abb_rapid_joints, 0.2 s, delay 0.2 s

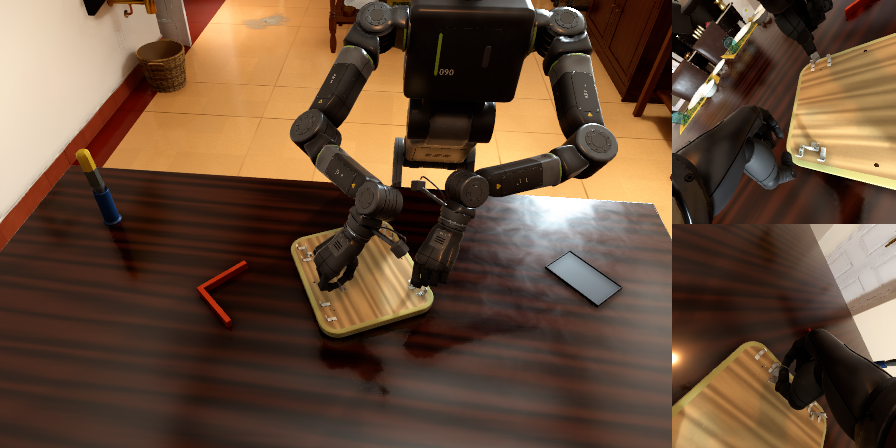R joints 60 25 -55 71 22 -100 81, 592 -268 95, -12 -2 -99, 59 -80 -6, 0, tips 18 40 106, 19 50 107, 6 45 63, -11 43 56, -22 42 51. L joints 67 9 -80 78 40 -61 42, 542 -77 80, 0 0 -100, -87 50 0, 13, tips 17 -27 106, 17 -67 108, 6 -43 74, -10 -40 66, -21 -39 60. Torso joints 303. Base. Camera 1300 -191 943, -73 -8 -68, -10 99 -1
T_ROB_R: MoveAbsJ [59.7,25.1,-54.7,71.1,22.0,-100.2,80.5], vmax, fine, tool0;
T_ROB_R: g_MoveTo 0.0;
T_ROB_R: Set_thumb [17.9,40.1,105.8];
T_ROB_R: Set_index [19.4,50.3,107.2];
T_ROB_R: Set_middle [6.4,45.0,62.9];
T_ROB_R: Set_ring [-10.6,43.3,55.7];
T_ROB_R: Set_little [-22.0,42.0,51.0];
T_ROB_L: MoveAbsJ [66.6,9.5,-79.9,77.5,40.4,-60.5,42.2], vmax, fine, tool0;
T_ROB_L: g_MoveTo 12.5;
T_ROB_L: Set_thumb [17.2,-27.5,106.3];
T_ROB_L: Set_index [17.2,-66.9,107.9];
T_ROB_L: Set_middle [6.4,-43.2,74.1];
T_ROB_L: Set_ring [-9.8,-40.5,66.2];
T_ROB_L: Set_little [-21.1,-39.1,59.6];
Set_torso [302.5];
Set_base [0.0,0.0,0.0];

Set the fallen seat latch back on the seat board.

T_ROB_R: MoveAbsJ [57.1,24.1,-54.7,71.1,12.6,-101.1,95.9], vmax, fine, tool0;
T_ROB_R: Set_thumb [18.9,53.1,97.8];
T_ROB_R: Set_index [22.2,38.2,98.7];
T_ROB_R: Set_middle [6.4,45.1,62.9];
T_ROB_R: Set_ring [-10.8,43.6,55.3];
T_ROB_R: Set_little [-21.5,42.0,51.0];
T_ROB_L: g_MoveTo 12.8;
T_ROB_L: Set_thumb [17.1,-27.7,106.7];
T_ROB_L: Set_index [17.1,-66.8,108.0];
T_ROB_L: Set_middle [6.3,-43.3,74.3];
T_ROB_L: Set_ring [-9.8,-40.5,66.3];
T_ROB_L: Set_little [-21.3,-39.5,59.0];
Set_base [0.0,-0.3,0.0];
